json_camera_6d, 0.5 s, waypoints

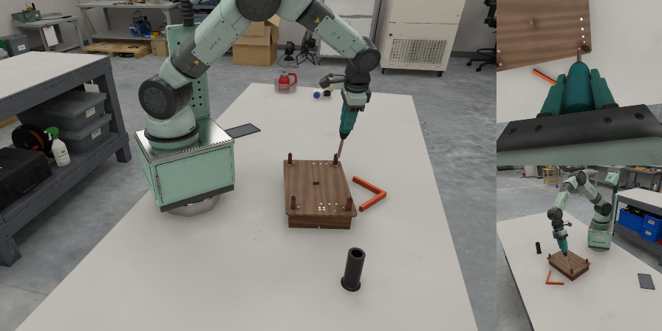R 308 -137 1049, 2 69 72, 0 -72 69, 36. Camera 697, -2 -85 -52
{"arm": {"position": [0.308, -0.137, 1.049], "rotation": [-1.000, 0.016, 0.016, 0.000, -0.723, 0.691], "gripper": 0.036}}

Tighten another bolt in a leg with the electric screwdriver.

{"arm": {"position": [0.296, -0.068, 0.891], "rotation": [-1.000, 0.020, 0.022, 0.009, -0.524, 0.852], "gripper": 0.000}}
